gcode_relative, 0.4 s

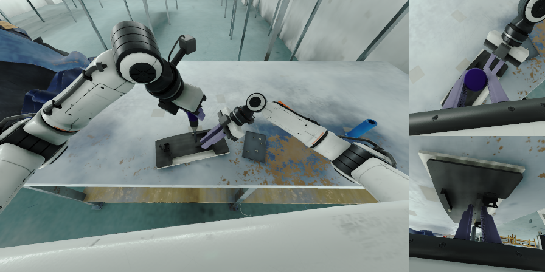R 460 -41 36, -9 70 -71, -99 -13 0, 18. L 464 -12 211, 39 -30 -87, -60 -80 0, 37. Base. Head -6 54. Camera 143 -8 527, 58 -6 -81, -10 -99 0

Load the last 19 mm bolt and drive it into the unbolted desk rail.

T1 G91 G1 X0.5 Y2.8 Z-3.2
T2 G91 G1 X0.0 Y0.0 Z0.0 A0.0 B0.0 C0.0 S1.0
